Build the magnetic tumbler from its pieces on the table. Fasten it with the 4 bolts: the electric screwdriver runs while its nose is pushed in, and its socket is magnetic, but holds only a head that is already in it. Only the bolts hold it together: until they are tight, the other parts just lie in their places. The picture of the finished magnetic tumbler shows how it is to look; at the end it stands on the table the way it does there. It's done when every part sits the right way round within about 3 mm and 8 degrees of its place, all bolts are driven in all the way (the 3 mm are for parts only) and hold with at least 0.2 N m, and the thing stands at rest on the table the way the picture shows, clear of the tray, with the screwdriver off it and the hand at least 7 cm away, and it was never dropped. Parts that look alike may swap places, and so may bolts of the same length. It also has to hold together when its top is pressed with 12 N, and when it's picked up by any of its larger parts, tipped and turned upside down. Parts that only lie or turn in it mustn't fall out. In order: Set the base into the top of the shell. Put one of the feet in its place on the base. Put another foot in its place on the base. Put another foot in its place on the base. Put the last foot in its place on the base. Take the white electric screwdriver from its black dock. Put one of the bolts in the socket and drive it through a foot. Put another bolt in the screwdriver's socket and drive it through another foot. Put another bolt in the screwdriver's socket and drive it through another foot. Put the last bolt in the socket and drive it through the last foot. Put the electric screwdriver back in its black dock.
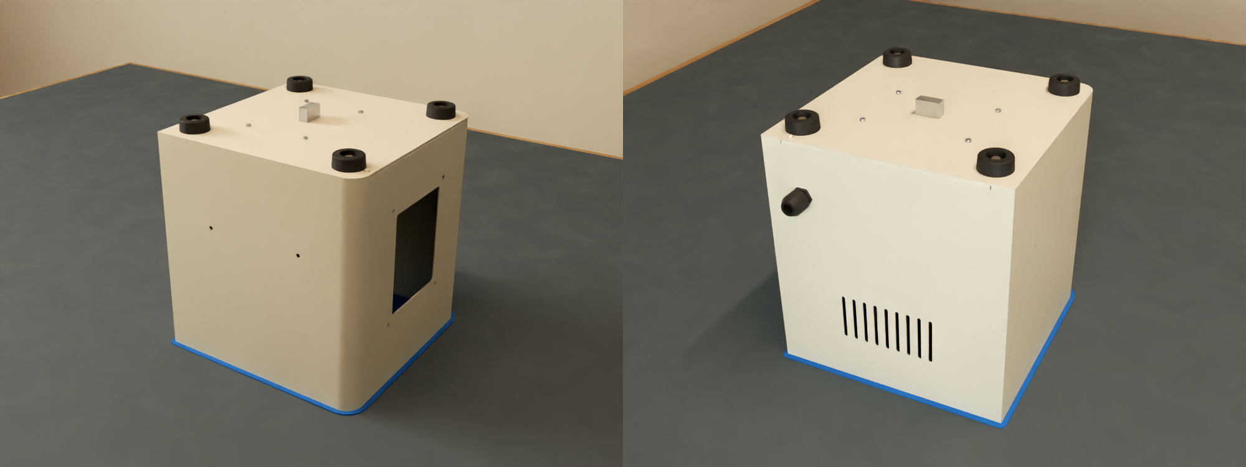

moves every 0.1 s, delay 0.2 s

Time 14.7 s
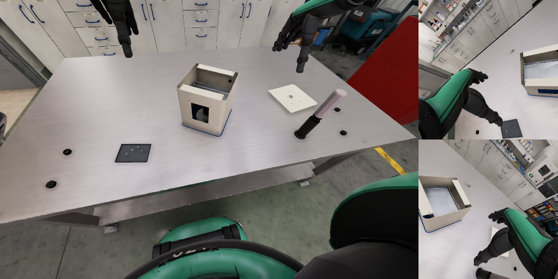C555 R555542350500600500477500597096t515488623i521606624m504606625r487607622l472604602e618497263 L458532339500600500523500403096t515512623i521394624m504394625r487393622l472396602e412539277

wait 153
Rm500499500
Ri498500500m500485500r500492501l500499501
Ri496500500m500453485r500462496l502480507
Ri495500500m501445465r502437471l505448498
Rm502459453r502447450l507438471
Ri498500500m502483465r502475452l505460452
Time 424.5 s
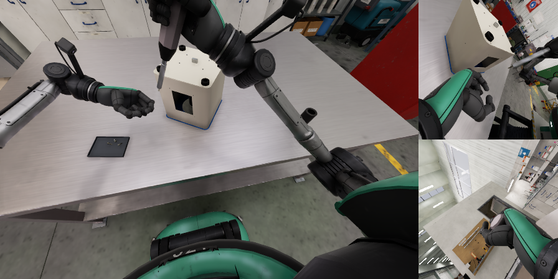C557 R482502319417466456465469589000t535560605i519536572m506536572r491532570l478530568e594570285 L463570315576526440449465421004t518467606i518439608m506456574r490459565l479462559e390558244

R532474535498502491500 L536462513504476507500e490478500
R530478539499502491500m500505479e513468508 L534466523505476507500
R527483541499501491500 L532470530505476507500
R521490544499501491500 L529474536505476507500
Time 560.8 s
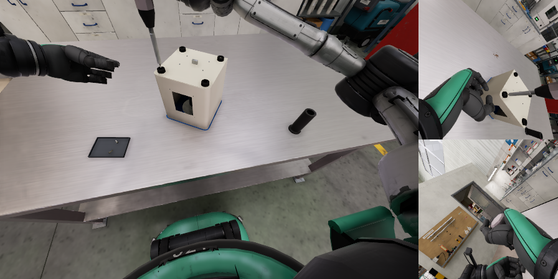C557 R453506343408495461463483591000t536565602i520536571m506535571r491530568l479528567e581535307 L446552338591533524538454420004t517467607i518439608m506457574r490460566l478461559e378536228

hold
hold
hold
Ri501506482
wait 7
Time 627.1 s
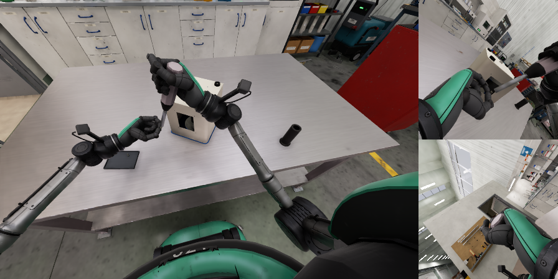C553 R469536318419464453466463587000t536565602i520536570m505535571r491530568l479528567e563600261 L464592328599515505504506400000t518459605i519446607m507455563r490457556l478458551e397581220

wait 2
L500499500
hold
Rr499510480
hold
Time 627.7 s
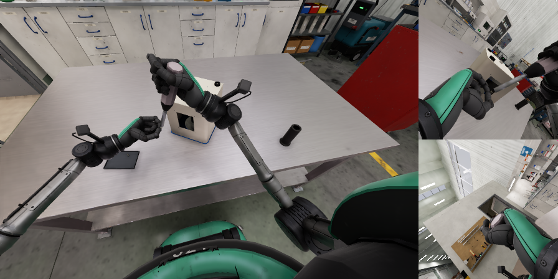C553 R469536318419464453466463587000t536565602i520536570m505535570r491530568l479528567e563600261 L464592328599515505504506400000t518459605i519446607m507455563r490457556l478458551e397581220

Lt501496498
Rl499513480
hold
Ri502506483
hold
hold
Rt498507496
Rl498512480
hold
Ri501506482
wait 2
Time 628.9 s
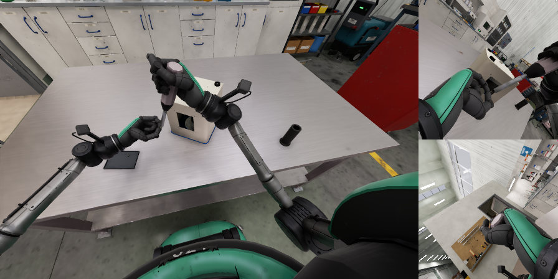C553 R469536318419464453466463587000t537565602i520536570m505535570r491530568l479528567e563600261 L464592328599515505504506400000t518459605i519446607m507455563r490457556l478458551e397581220

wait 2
L500499499500500498500t501494497i500505497
L501498499500500494500i501505497
L502497499500500491500
L501497499501501491500
L501498499501501492500
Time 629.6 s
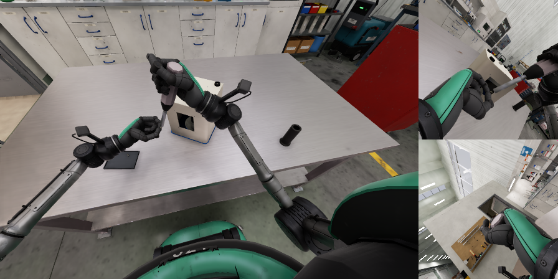C553 R469536318419464453466463587000t537565602i520536570m505535570r491530568l479528567e563600261 L464591328600507505504505400000t518459605i519446607m507455563r490457556l478458551e400584220

Rr499510481 L501498499500500493500
L502498499500500496500i500506497
Ri500506483 L501498500
L500498500
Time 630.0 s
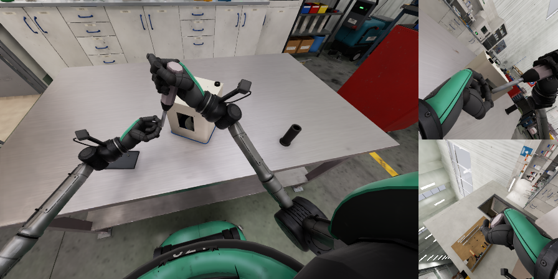C553 R469536318419464453466463587000t537565602i520536570m505535570r491530568l479528567e563600261 L465590328600498504504506400000t518459605i519446607m507455563r490457556l478458551e404587219

hold
hold
hold
hold
hold
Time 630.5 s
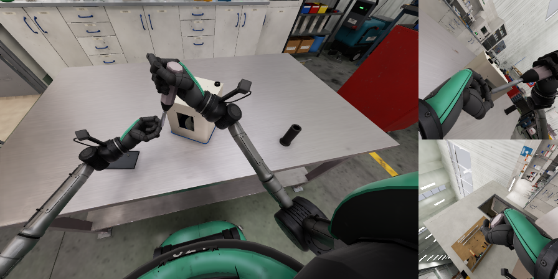C553 R469536318419464453466463587000t537565602i520536570m505535571r491530568l479528567e563600261 L465590328600498504504506400000t518459605i519447607m507455563r490457556l478458551e404587219

hold
Ri501506482
Rt497507495 L501499500
Rr498510481
L501500499
L502500499
hold
Rt497507497 L502500500
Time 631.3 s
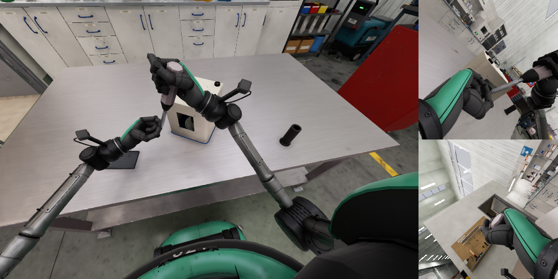C553 R469536318419464453466463587000t536566601i520536570m505535570r491530568l479528567e563600261 L465590328600498504504506400000t518459605i519446607m507455563r490457556l478458551e404587219

L502500500500500501500
L500499499500500505500
L499498499500499510500
L499498499500499512500
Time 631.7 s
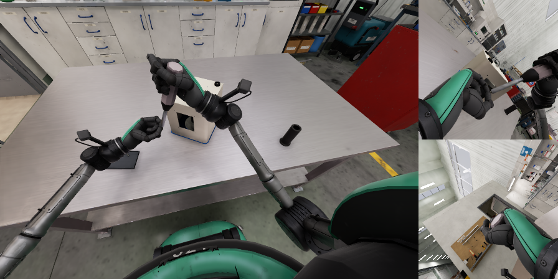C553 R469536318419465453466464587000t536565603i520536570m505535571r491530568l479528567e564599261 L465590328600500504504506400000t518459605i519446607m507455563r490457556l478458551e403587219

L498498499500498510500
L499498499502493506500
Rt498507495 L500499499504488502500
L501499499506486500500
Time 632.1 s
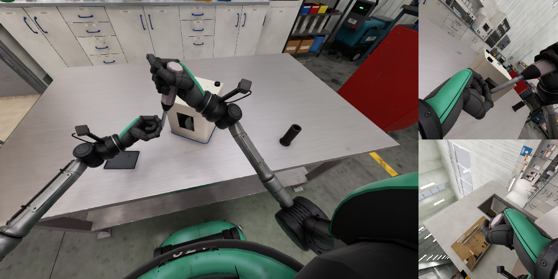C553 R469536318419465453466463587000t536565603i520536570m505535571r491530568l479528567e563600261 L465590328599514509508507401000t518459606i519447607m507455563r490457556l478458551e397582218

L501499499506486499500
L501499499506486499500
Rr499510480 L501500499506486499500
L501500499506486499500
